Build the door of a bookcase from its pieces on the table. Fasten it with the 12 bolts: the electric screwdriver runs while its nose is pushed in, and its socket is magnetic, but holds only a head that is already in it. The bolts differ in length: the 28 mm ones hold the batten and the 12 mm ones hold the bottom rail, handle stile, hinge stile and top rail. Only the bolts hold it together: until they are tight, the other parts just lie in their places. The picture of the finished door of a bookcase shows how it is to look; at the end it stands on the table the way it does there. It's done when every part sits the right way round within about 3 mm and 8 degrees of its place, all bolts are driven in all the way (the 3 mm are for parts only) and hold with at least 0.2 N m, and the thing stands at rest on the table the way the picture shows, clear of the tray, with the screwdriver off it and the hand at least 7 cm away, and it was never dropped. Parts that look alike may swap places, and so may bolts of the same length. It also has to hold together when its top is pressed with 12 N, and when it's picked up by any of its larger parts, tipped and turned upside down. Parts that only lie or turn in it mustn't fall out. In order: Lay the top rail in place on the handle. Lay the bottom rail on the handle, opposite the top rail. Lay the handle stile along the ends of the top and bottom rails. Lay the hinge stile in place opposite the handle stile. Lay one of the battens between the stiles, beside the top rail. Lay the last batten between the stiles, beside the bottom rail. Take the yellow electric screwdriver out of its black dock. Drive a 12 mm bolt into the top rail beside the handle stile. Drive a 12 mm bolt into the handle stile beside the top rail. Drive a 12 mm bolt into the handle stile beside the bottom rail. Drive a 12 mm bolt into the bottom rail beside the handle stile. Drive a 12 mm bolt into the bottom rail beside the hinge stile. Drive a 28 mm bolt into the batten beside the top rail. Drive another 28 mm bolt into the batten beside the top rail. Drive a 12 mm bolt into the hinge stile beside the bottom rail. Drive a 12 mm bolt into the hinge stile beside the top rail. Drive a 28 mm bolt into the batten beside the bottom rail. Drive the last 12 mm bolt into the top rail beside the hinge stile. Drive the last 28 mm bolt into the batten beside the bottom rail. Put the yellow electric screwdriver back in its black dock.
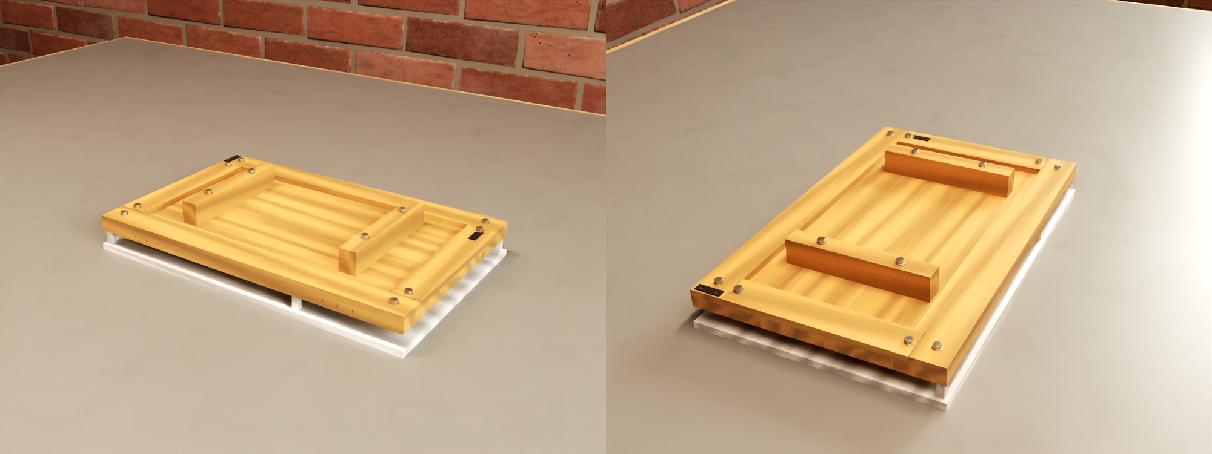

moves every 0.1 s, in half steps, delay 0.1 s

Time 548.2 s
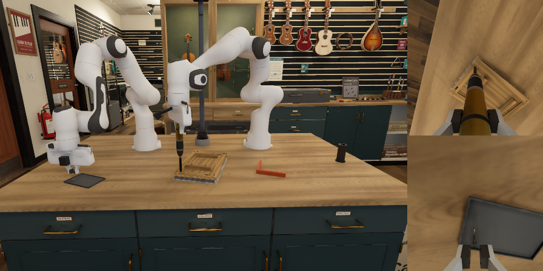C515 R356610489500600500599500484011e380472559 L476563488499600500458500591031e561471562

hold
hold
hold
L502510499
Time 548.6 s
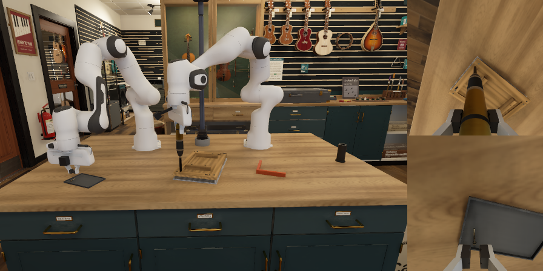C515 R356610489500600500599500484011e380472559 L476563488499600500458500591031e561471562

hold
hold
hold
L500510500
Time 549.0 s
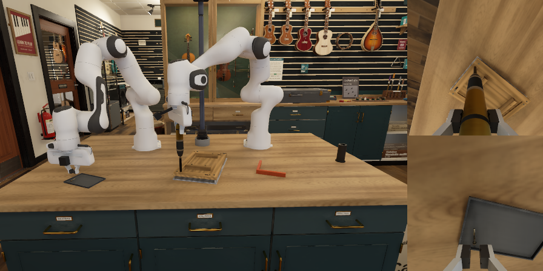C515 R356610489500600500599500484011e380472559 L476563488499600500458499591031e561471562

hold
hold
hold
hold
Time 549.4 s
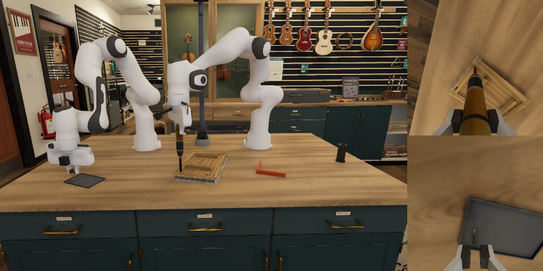C515 R356610489500600500599500484011e380472559 L476564488499600500458499591031e561471562

hold
L503510501
hold
hold
